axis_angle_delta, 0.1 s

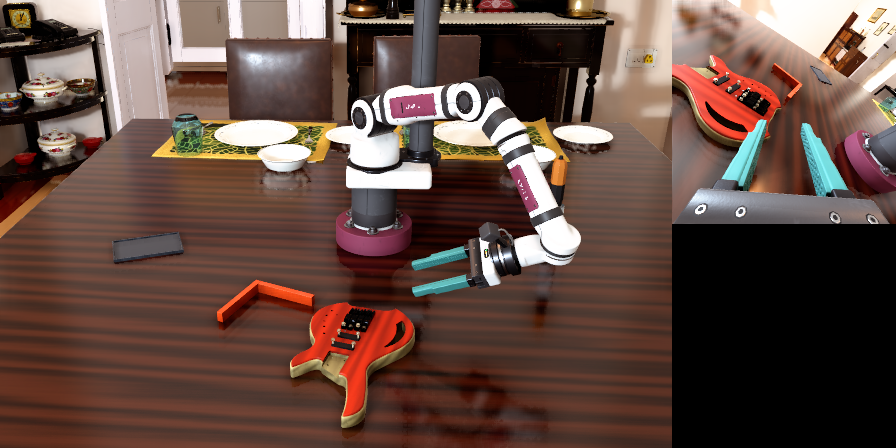R 338 84 853, -17 -91 -38, -91 0 41, 46. Camera 1430 4 1467, -90 -6 -42, -6 100 -1

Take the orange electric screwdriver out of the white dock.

position: -2.4 2.9 1.2; rotation: 0.70 0.61 0.38 9.8
